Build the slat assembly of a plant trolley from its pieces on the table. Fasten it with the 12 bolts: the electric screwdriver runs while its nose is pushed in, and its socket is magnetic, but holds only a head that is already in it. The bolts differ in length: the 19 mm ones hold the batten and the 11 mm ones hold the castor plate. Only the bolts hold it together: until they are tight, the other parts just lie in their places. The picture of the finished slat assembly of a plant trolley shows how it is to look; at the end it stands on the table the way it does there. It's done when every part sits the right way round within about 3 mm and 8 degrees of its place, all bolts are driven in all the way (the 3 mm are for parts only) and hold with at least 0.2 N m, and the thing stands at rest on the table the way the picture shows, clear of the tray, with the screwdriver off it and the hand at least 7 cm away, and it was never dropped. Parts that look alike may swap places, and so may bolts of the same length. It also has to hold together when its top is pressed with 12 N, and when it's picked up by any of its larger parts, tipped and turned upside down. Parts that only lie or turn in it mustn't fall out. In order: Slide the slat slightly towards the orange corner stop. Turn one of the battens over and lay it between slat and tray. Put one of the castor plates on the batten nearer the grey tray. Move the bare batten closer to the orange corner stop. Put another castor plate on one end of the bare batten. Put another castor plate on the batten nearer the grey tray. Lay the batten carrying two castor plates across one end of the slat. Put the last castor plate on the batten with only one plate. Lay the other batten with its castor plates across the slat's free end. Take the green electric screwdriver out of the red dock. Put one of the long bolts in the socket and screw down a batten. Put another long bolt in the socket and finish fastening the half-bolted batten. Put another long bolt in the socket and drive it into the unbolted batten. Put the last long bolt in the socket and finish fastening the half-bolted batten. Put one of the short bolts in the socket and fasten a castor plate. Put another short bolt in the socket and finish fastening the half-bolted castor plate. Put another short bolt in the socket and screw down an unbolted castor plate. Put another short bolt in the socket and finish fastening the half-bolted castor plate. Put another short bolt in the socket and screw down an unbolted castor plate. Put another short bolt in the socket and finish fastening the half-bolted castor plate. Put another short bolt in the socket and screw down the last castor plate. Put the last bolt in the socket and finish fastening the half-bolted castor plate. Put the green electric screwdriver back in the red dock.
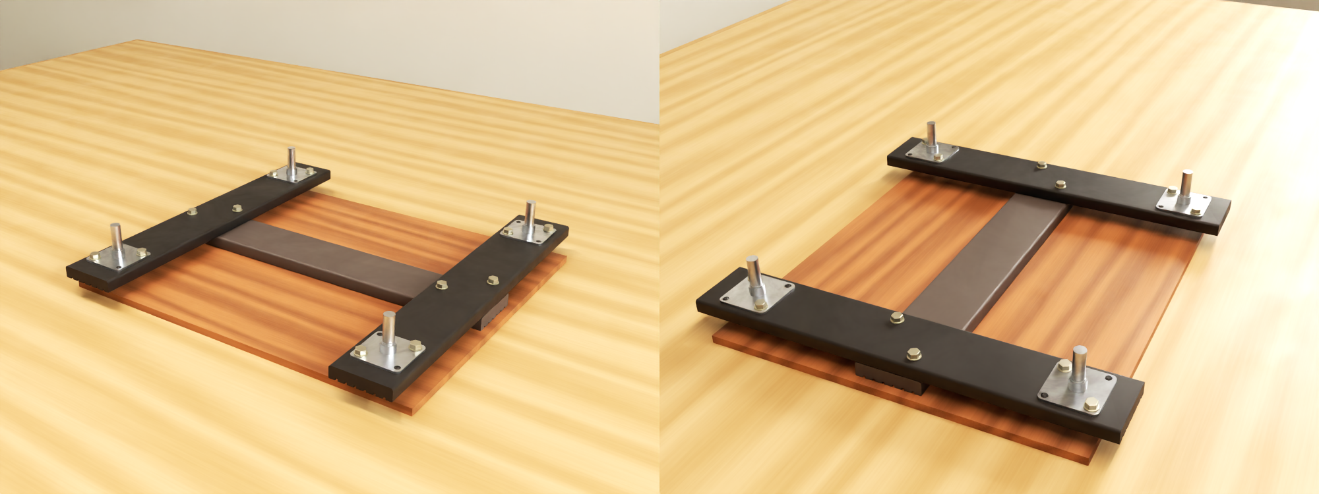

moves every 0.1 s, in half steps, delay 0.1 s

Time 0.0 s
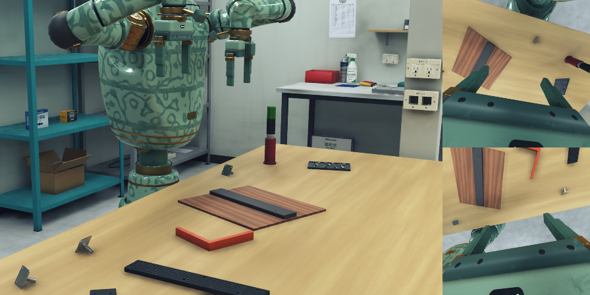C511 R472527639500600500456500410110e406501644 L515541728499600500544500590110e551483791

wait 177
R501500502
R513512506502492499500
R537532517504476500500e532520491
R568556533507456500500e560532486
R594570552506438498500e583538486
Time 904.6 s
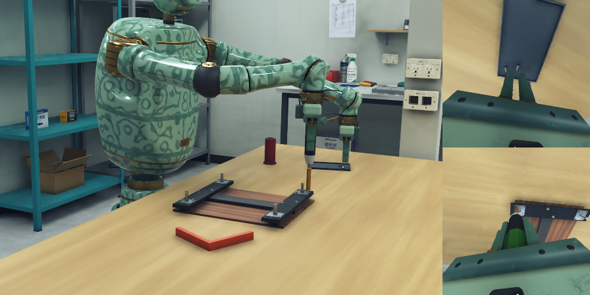C511 R565582683500600500489500401030e493533672 L612614789500600499522501598013e558539835

L494508502
L496508500
L497508499
L497510499
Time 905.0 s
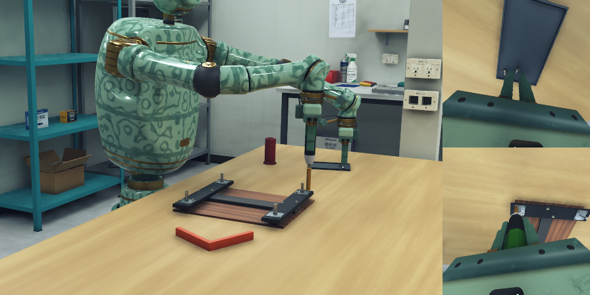C511 R565582683500600500489500401030e493533672 L611616789500600499519501598013e558539835

L498510501
L498510501
L498508501
L498506501
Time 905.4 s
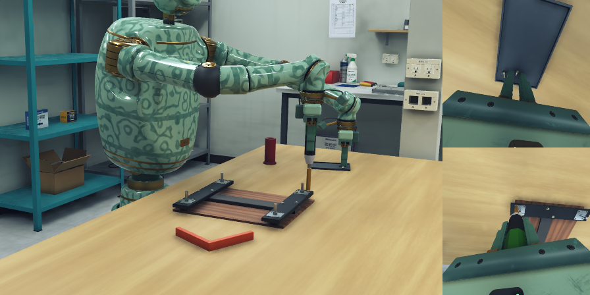C511 R565582683500600500489500401030e493533672 L611618789500600499519501598013e558541834

hold
hold
L497500499500500500495
hold
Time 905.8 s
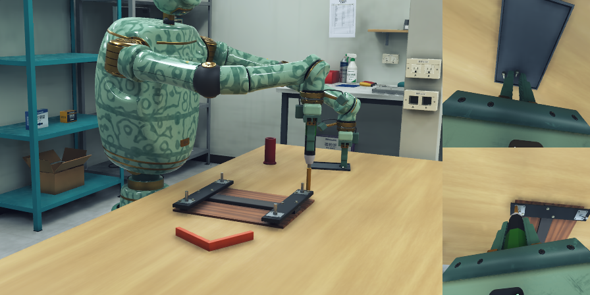C511 R565582683500600500489500401030e493533672 L611619789500600499519501598013e558541834

L499500498500500500497
hold
hold
hold
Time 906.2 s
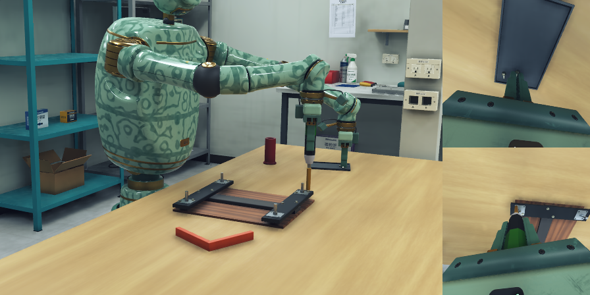C511 R565582683500600500489500401030e493533672 L611619789500600500519500598003e558541834

L498498501500500500497
hold
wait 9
R498492501 L500496500
R498484501 L498490501
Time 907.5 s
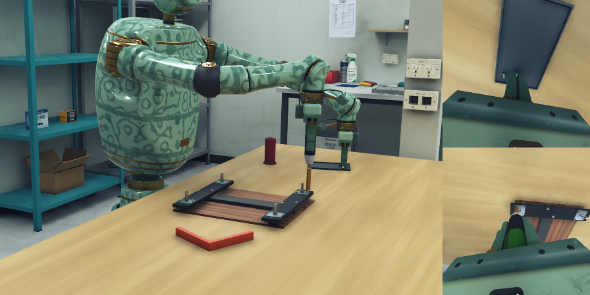C511 R565582683500600500489500401030e493533672 L611619789500600500519500598003e558541834

R498472501 L496480498499504498500
R498458501 L492472491497512495500
R496448505 L486470481493526493500
R491442513 L476474466488544489500e497486533
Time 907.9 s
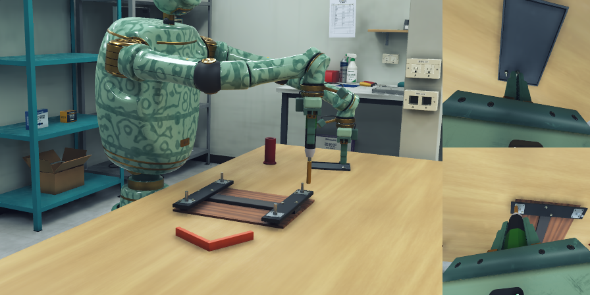C511 R565576683500600500489500401030e493530672 L610615788502600498525501597003e558539836

R485442526 L464482454486562481500
R479448542 L455486443486578474500
R471454559501500502500 L449488438486586466500
R466460573 L448490436487586464500
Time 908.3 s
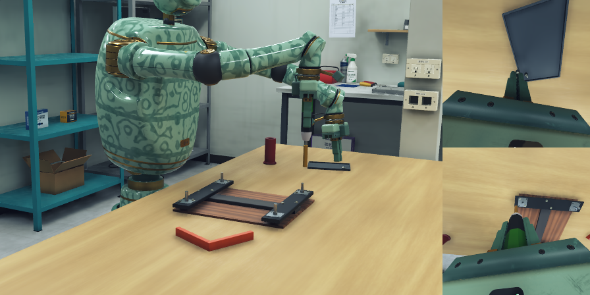C511 R561565689500600500489500401030e493524670 L602611777514598485567502574003e556538844

R464466582 L451488437490584461500
R462472583 L452488438494582457500
R468480572 L452488435498580452500e494510509
R476490555 L453488437500578448500
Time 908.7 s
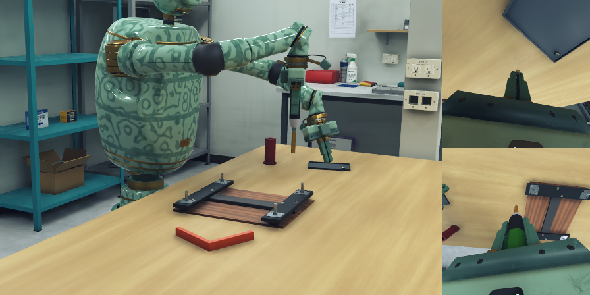C511 R554559705500600500489500401030e493518670 L592609764528590467595479523003e554541849

R486502537 L454488439504576446500
R492512521 L452488438505572440500
R495514508 L451486437507570436500
R497512502 L451488437512566433500
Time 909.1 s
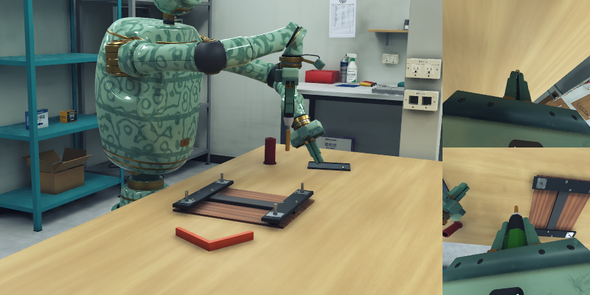C511 R552560712499600500489500401030e493517671 L582607751540577451577443473003e553544848

R497506499 L452486438514562432500
L450488439516558428500e503522463
L450486439517554426500
L449484438519550422500
